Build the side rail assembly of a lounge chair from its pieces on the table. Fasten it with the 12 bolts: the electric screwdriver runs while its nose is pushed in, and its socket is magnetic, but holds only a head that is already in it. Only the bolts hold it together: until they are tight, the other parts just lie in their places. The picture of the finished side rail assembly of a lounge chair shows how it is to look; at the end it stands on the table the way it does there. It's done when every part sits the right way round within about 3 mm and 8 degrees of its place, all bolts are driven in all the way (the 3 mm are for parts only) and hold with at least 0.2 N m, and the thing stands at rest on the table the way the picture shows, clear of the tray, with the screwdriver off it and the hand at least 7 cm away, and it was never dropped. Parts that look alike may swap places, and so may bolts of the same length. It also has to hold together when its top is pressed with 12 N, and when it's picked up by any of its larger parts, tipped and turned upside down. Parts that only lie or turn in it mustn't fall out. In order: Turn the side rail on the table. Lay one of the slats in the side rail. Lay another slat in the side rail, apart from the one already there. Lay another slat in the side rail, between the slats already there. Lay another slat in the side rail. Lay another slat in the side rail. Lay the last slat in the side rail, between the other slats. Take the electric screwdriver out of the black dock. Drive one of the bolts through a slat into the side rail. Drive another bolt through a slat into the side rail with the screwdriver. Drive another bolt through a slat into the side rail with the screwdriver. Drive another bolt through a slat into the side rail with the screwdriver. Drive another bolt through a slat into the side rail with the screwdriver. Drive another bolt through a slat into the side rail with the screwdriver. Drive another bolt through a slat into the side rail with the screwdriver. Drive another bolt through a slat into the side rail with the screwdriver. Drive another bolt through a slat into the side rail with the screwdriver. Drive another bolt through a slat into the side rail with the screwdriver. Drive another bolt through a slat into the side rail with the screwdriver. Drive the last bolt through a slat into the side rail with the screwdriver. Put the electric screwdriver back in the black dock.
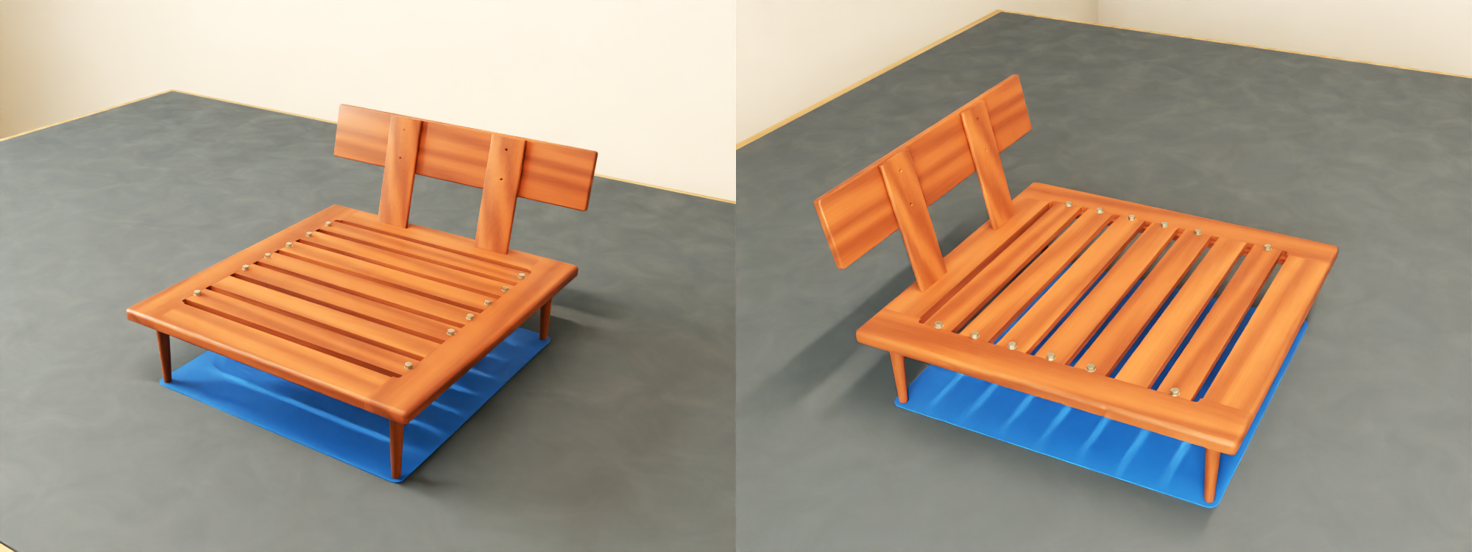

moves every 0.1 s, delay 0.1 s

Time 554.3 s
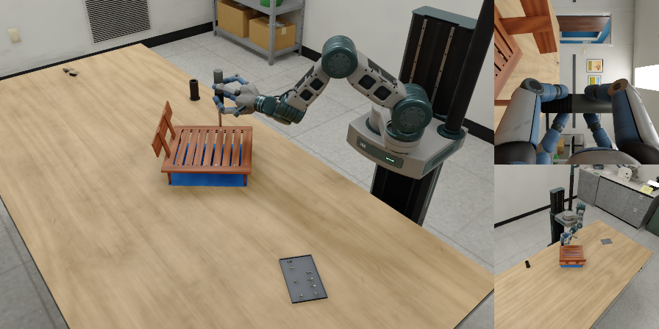C537 R474683600417502556539429559042t500469656i530500657m500530657r470500656e563625544

R506484463496493492500t501518493i459509475m510458473r529511485
R507488454495491490500t501518493i459509475m510458473r529511485
R508492449494489488500t501518492i459509474m510458473r529511485
R509497447494489487500t501518492i459509474m510458473r529511485
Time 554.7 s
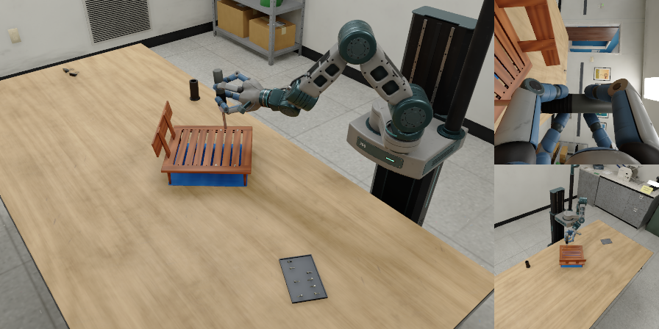C537 R476678584413515547523429566042t500469656i530500657m500530657r470500656e577612539

R509501447494489488500t501518492i459509474m510458473r529511485
R508504447494489488500t501518492i459509474m510458473r529511485
R509506448494489488500t501518492i459509474m510458473r529511485
R510508448494489488500t501518492i459509474m510458473r529511485
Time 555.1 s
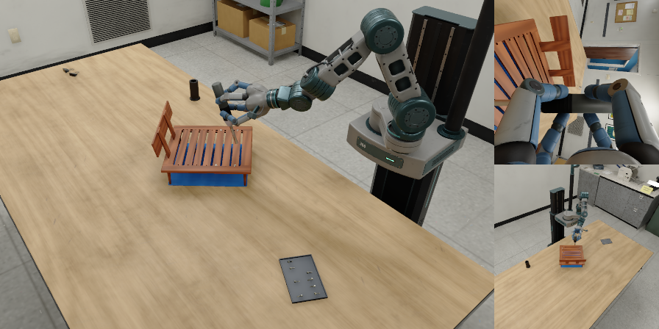C537 R479679564411532533502432573042t500469656i530500657m500530657r470500656e586607536

R511511448495489488500t501518492i459509474m510458473r529511485
R509513448495489488500t501518492i459509474m510458473r529511485
R507515448494490488500t501518492i459509474m510458473r529511485
R505517449494490488500t501518492i459509474m510458473r529511485
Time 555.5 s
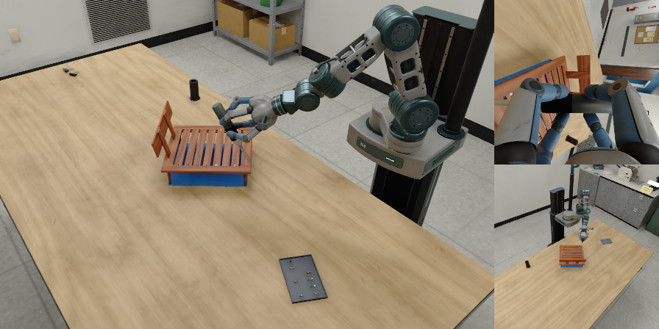C537 R484684542414549516479439577042t500469656i530500657m500530657r470500656e593604533

R505517449494490488500t501518493i459509475m510458473r529511485
R507518451495490488500t501518493i459509475m510458473r529511485
R508518452495490489500t501518492i459509474m510458473r529511485e494506492
R507517452494490489500t501518492i459509474m510458473r529511485
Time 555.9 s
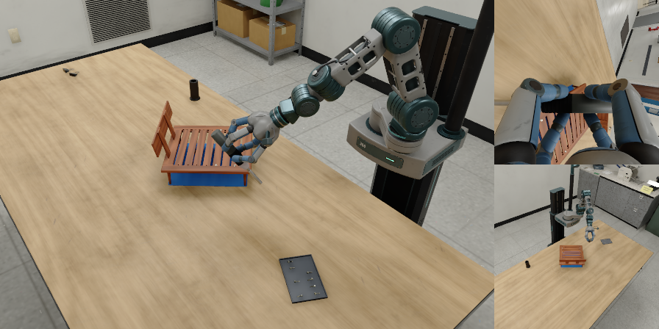C537 R487693518425566498456453577042t500469656i530500657m500530657r470500656e590606529

R507517452494489488500t501518492i459509474m510458473r529511485
R505518452494489488500t501518492i459509474m510458473r529511485
R506519451494490489500t501518492i459509474m510458473r529511485
R508519449494490489500t501518492i459509474m510458473r529511485
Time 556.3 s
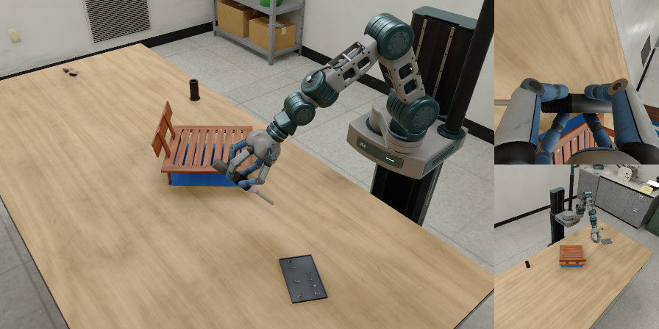C537 R489702497439577482438468572042t500469656i530500657m500530657r470500656e584609525

R509519449494490489500t501518492i459509474m510458473r529511485
R508520449494490488500t501518492i459509474m510458473r529511485
R508519449495490488500t501518492i459509474m510458473r529511485
R508519450494490489500t501518492i459509474m510458473r529511485
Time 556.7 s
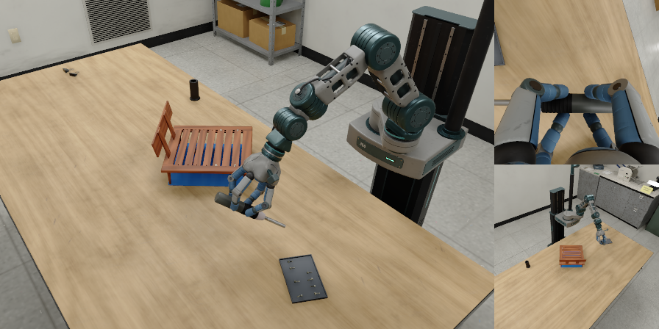C537 R493711474456584468425485564042t500469656i530500657m500530657r470500656e574615520

R508519451494490489500t501518493i459509475m510458473r529511485
R508519454494490489500t501518493i459509475m510458473r529511485
R508518457494490490500t501518492i459509474m510458473r529511485
R507518462495492491500t501518492i459509474m510458473r529511485
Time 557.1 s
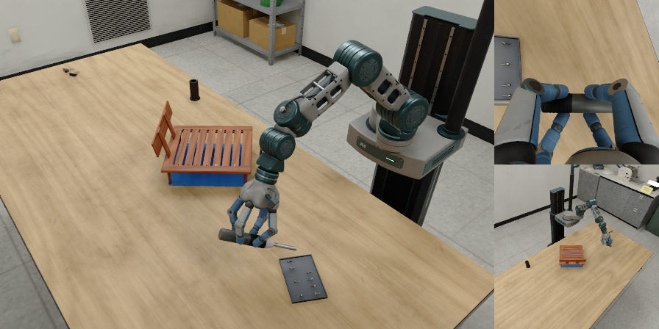C537 R497719454475587457415502553042t500469656i530500657m500530657r470500656e562624514

R505519471496494493500t501518492i459509474m510458473r529511485
R504522483497497496500t501518492i459509474m510458473r529511485
R503521493t501518492i459509474m510458473r529511485e494518495
R503516499499499500500t501518492i459509474m510458473r529511485
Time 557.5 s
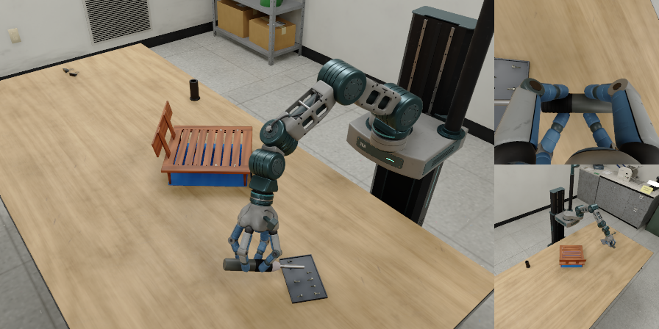C537 R500728443486586451412512547042t500469656i530500657m500530657r470500656e556633510

R502511501t501518492i459509474m510458473r529511485
R500506502t501518492i459509474m510458473r529511485
R500504501t501518493i459509475m510458473r529511485
Rt501518493i459509474m510458473r529511485
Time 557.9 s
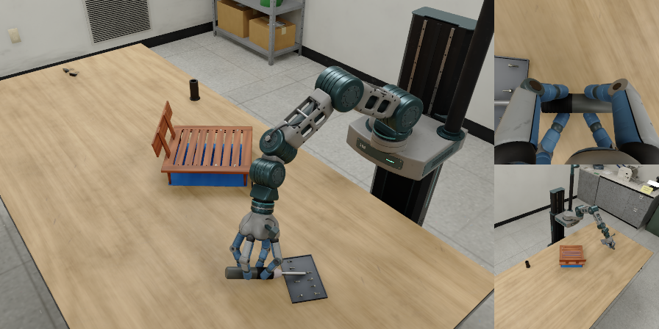C537 R500733443486586451412512546042t500469656i530500657m500530657r470500656e556635510

R500501501500500500500t501518493i459509474m510458473r529511485
R500500501t501518493i459509474m510458473r529511485
Rt501518493i459509474m510458473r529511485
Rt501518492i459509474m510458473r529511485
